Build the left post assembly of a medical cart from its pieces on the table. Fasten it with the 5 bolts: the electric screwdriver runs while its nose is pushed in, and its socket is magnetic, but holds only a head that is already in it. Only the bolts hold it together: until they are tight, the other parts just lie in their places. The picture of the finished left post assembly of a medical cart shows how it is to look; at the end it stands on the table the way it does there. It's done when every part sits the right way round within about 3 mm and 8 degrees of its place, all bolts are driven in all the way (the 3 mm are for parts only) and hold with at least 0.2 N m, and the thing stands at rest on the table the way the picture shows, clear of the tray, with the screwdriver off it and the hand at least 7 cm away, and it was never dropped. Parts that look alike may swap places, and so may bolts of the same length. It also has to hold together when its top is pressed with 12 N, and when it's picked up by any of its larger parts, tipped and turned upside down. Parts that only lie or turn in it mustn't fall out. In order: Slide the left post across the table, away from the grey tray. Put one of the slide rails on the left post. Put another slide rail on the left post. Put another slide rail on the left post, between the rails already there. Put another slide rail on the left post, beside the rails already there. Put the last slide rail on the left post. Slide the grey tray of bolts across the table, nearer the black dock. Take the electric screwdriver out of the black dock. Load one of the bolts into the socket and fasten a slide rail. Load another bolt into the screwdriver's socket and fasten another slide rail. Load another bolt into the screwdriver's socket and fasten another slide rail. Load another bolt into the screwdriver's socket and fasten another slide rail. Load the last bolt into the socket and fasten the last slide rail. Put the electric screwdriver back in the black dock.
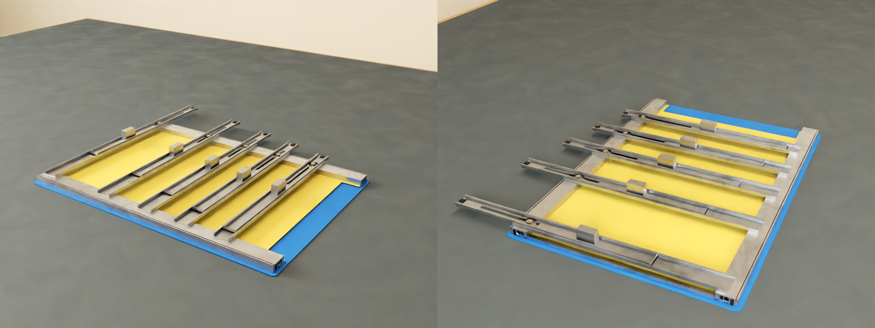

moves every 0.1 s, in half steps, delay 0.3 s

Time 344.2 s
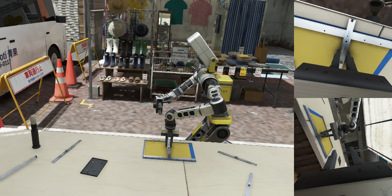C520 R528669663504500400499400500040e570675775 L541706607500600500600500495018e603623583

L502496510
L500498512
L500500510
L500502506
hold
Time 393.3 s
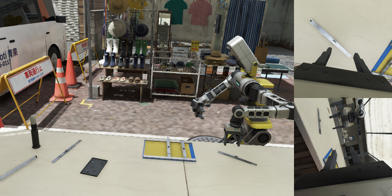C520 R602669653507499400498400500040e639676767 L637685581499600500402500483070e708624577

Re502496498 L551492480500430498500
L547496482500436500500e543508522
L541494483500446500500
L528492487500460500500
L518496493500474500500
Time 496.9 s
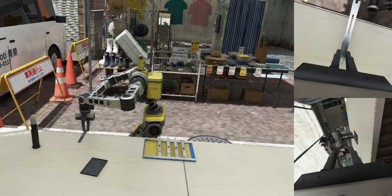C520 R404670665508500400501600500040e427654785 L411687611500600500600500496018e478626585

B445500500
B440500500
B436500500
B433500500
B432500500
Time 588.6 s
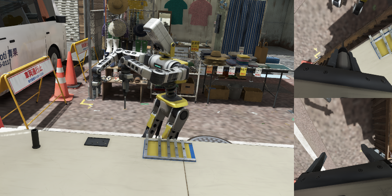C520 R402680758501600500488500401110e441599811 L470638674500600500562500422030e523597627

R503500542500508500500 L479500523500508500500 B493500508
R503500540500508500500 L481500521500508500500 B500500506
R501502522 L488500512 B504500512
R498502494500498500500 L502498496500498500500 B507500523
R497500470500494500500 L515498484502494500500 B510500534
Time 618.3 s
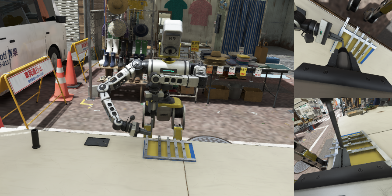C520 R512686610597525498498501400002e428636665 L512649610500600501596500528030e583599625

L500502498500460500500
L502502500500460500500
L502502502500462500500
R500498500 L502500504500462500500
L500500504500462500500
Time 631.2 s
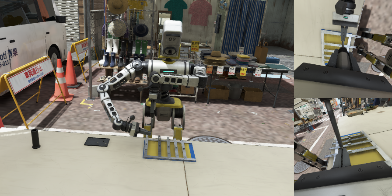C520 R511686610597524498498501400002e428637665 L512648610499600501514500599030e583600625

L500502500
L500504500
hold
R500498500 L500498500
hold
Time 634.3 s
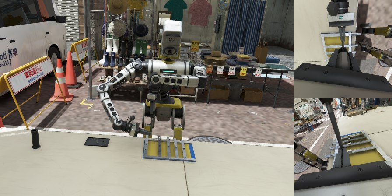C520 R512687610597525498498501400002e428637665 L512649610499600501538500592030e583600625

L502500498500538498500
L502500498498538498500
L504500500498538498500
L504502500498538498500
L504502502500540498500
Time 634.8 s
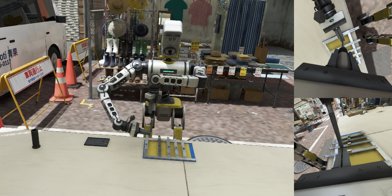C520 R512687610597525498498501400002e428637665 L512649610499600501569500572030e582600625

L502502502500540498500
L500500502498538498500
L500500500498538498500
L500500498500538498500
L500500496500538498500
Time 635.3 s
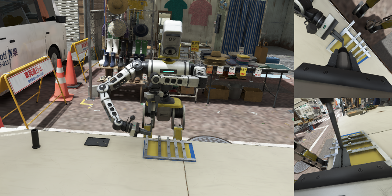C520 R512687610597525498498501400002e428637665 L512649610499600501591501542030e583600625

L502500498500538498500
L502498500498540498500
L502498500498534498500
hold
L502500498500504498500
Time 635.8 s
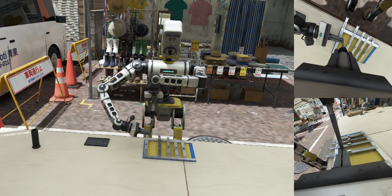C520 R512686610597524498498501400002e428637665 L512649610499600502600501507030e583600625

hold
L502498500498500498500
L500498500
hold
hold
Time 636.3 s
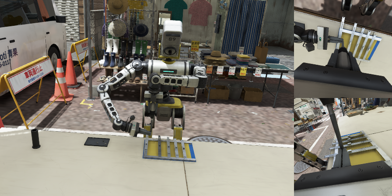C520 R512687610597524498498501400002e428637665 L512650610499600502600501495030e583600625

hold
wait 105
R500502500500500500514
R500502500500500500507
hold
hold
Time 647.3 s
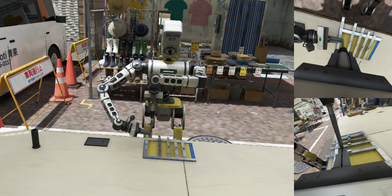C520 R512687610597524498498501400003e428637665 L512650610499600502600501495030e582600625

R500498500
L500496500
L500494500
L500490500
L500486500
L500482500
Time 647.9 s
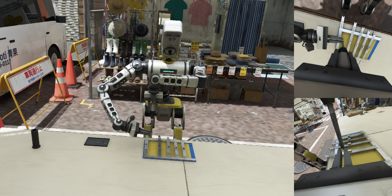C520 R511687610597524498498501400007e428637665 L512649609500600501600500495030e582600625

L502480500
L502482500
L500486500
L498490502
L498492502
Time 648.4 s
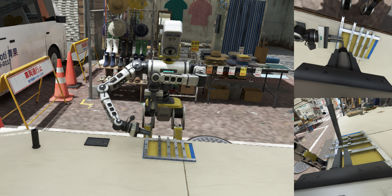C520 R511687610597524498498501400007e428637665 L512645609500600501600500495030e582597625

L500494502
hold
hold
hold
hold
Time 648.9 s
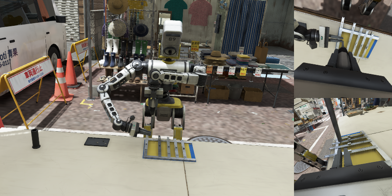C520 R511687610597524498498501400007e428637665 L512644610500600501600500495030e582597625

hold
hold
hold
hold
hold
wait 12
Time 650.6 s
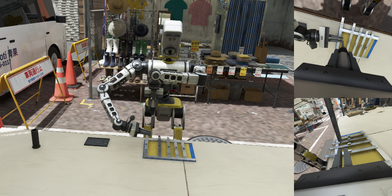C520 R511687610597524498498501400007e428637665 L512644610500600501600500495030e582597625

hold
hold
hold
hold
hold
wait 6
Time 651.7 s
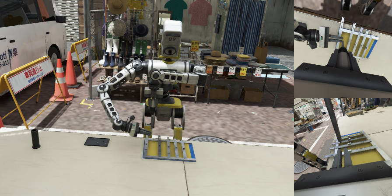C520 R511687610597524498498501400007e428637665 L512644610500600501600500495030e582597625

hold
hold
hold
hold
hold
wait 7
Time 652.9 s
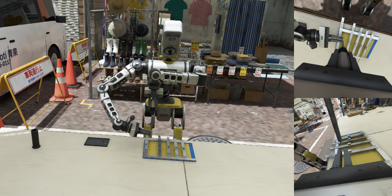C520 R511687610597524498498501400007e428637665 L512644610500600501600500495030e582597625

hold
hold
hold
hold
hold
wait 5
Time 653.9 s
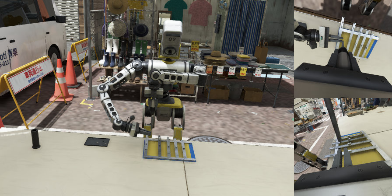C520 R511687610597524498498501400007e428637665 L512644610500600501600500495030e582597625

hold
hold
hold
hold
hold
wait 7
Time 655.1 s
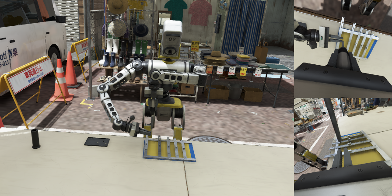C520 R511687610597524498498501400007e428637665 L512644610500600501600500495030e582597625

hold
hold
hold
hold
hold
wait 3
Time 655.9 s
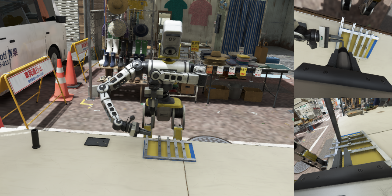C520 R511687610597524498498501400007e428637665 L512644610500600501600500495030e582597625

hold
hold
hold
hold
hold
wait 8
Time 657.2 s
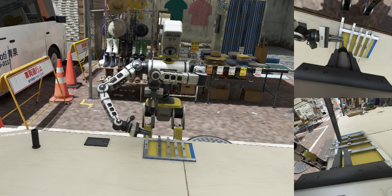C520 R511687610597524498498501400007e428637665 L512644610500600501600500495030e582597625

hold
R498500502
R490498502 L496498508
R478494501 L491500520
R462492501506502504500 L487512534
R452492502512504508500 L483528541
R442494504522508515500 L483546539
R438498506529514519500 L487558536
R440504510539518525500 L489558524
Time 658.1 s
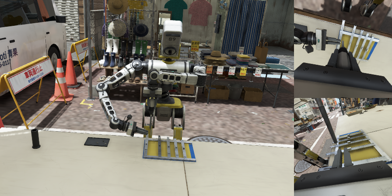C520 R504685610596528498496505400007e425634668 L509647616500600501600500495030e581598625

R442508512547522532506 L492550514
R444510510549526534500 L496536506
R444512508549528534500 L498522504
R444514510547532534500 L498510502
R444512510543536534500
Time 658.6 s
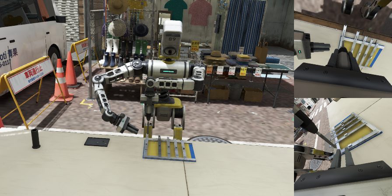C520 R486687613583555496469541414013e417621672 L506661622500600501600500495030e578605626

R444510510541538533500
R442508510539540533500
R442508510537544533500
R442506508533546533500
R442506506529548535500e496476504
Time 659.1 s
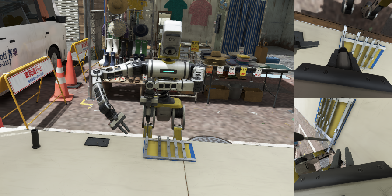C520 R472689615563578497434552446013e414612676 L506662622500600501600500495030e578606626

R444506506527550535500
R444504508523552535500
R441504514521552535500
R442504512517554533500
R444506510511554532500
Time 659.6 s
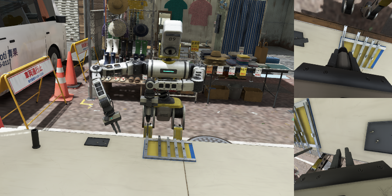C520 R456691617533594498406533496013e413607678 L506662622500600501600500495030e578606626

R450512508509546530500
R460518509507536524500
R472522507505526516500
R484522505504516510500
R492520502
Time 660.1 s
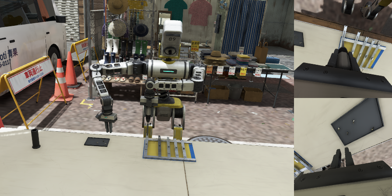C520 R441694620504600501410503543013e412606679 L506662622500600501600500495030e578606626

R496514500
R500508500
hold
hold
hold
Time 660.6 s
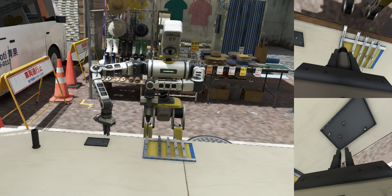C520 R439698621501600502412500547013e413608677 L506662622500600501600500495030e578606626

hold
hold
hold
hold
hold
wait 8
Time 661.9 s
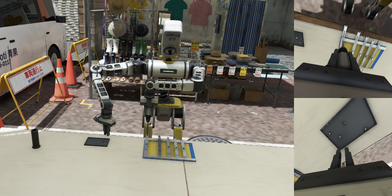C520 R439698621501600502412500547013e413608677 L506662622500600501600500495030e578606626

hold
hold
hold
hold
hold
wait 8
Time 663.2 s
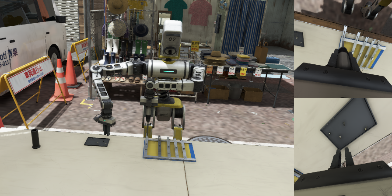C520 R439698621501600502412500547013e413608677 L506662622500600501600500495030e578606626

hold
hold
hold
hold
hold
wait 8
